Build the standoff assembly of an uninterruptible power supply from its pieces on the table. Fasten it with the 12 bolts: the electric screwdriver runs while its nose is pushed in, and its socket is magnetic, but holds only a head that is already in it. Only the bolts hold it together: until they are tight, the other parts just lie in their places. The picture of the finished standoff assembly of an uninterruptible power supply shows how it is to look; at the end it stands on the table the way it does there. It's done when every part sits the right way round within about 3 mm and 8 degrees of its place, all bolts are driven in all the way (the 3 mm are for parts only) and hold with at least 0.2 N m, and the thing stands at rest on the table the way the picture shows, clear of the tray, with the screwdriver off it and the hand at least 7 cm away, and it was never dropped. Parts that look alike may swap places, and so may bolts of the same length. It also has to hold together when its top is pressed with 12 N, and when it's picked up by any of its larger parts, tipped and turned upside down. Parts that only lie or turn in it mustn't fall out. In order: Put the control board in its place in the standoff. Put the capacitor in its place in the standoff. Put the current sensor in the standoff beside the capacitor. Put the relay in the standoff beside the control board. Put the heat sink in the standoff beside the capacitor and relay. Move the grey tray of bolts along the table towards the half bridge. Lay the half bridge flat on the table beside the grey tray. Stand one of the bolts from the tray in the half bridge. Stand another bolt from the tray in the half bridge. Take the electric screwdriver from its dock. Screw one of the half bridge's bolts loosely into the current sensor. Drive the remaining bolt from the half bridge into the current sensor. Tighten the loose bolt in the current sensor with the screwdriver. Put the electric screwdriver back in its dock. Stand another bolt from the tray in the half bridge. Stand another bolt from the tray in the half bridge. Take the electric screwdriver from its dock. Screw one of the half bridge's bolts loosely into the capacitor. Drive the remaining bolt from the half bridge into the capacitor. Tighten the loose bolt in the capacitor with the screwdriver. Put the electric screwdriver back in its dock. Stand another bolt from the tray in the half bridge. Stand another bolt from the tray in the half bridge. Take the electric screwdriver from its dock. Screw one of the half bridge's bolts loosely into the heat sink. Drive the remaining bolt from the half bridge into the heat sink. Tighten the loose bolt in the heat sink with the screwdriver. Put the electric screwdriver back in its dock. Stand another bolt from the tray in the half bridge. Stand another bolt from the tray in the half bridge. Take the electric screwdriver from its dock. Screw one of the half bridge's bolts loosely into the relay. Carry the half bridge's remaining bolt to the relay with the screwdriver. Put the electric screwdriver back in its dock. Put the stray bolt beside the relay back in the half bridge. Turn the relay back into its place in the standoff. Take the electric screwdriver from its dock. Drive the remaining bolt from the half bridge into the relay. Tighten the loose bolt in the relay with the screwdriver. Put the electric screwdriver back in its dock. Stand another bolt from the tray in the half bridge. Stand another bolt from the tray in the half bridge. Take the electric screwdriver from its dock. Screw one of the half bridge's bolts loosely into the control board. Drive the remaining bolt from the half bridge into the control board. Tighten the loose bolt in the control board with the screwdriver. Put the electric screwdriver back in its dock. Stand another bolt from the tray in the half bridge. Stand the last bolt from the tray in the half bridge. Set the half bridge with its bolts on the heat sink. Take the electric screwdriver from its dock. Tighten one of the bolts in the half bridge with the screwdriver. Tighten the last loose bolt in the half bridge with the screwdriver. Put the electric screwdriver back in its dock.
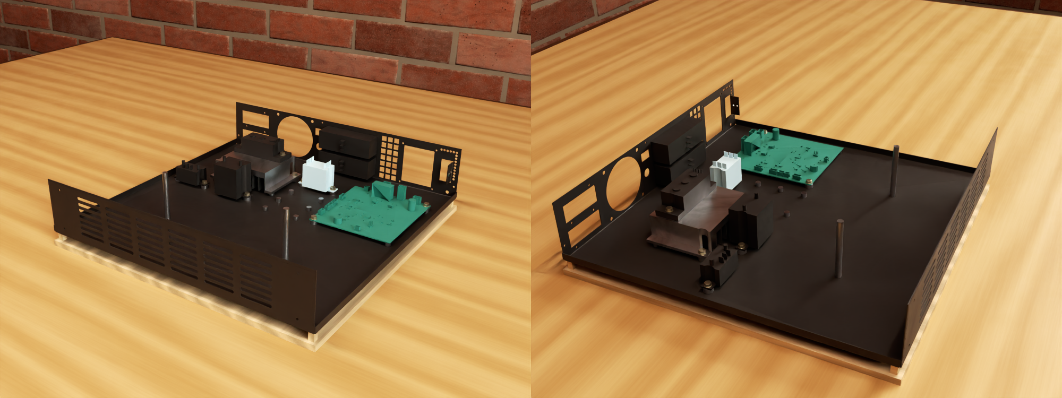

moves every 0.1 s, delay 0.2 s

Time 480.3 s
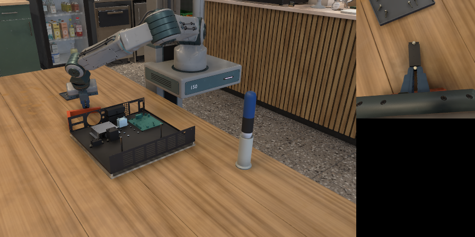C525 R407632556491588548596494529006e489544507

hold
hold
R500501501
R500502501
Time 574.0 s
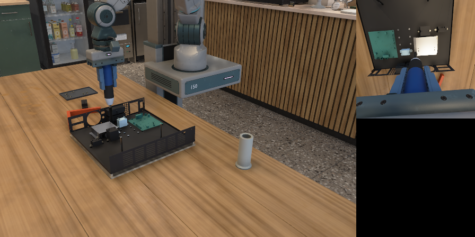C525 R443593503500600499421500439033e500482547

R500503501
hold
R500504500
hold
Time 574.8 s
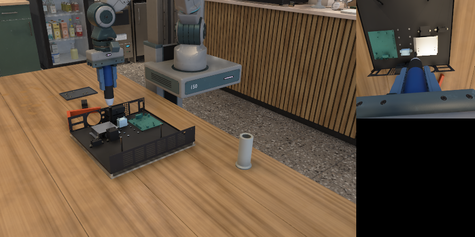C525 R443593503500600499421500439033e500482547

hold
hold
hold
R500504500
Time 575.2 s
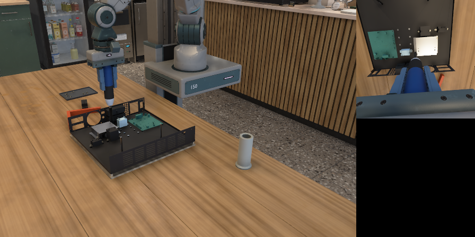C525 R443593503500600499421499439033e500482547

hold
hold
hold
R500504500
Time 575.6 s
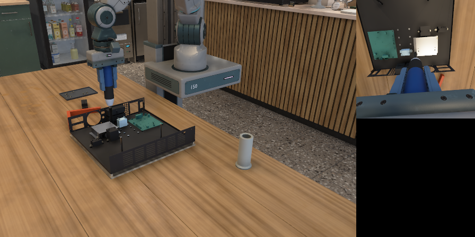C525 R443593503500600499421499439033e500483547

hold
R500504500
hold
hold
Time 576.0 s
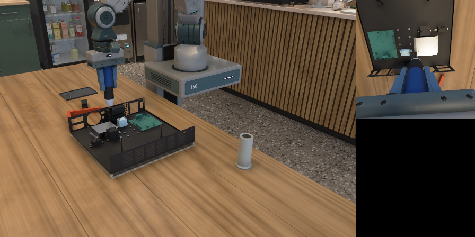C525 R443594503500600499421499439033e500483547

hold
hold
hold
hold
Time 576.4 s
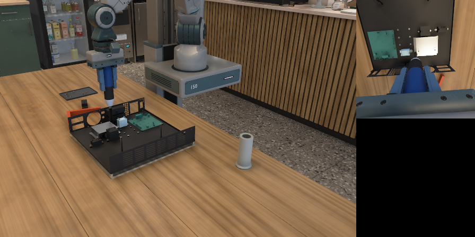C525 R443594503500600499421499439033e500483546

hold
hold
hold
hold
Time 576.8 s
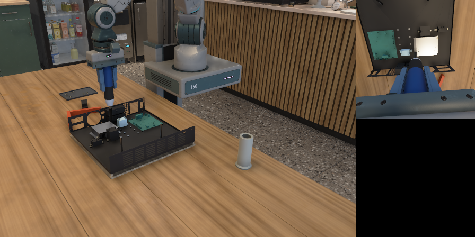C525 R443594503500600499421499439033e500483546

hold
hold
hold
hold
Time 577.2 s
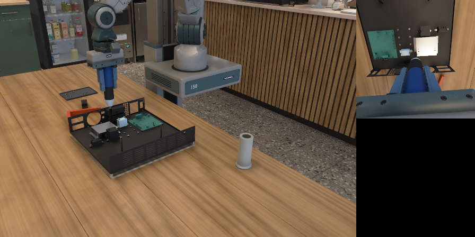C525 R443594503500600499421499439033e500483546

hold
R500502500
R500499500
R500494500
R500484500
R500474500
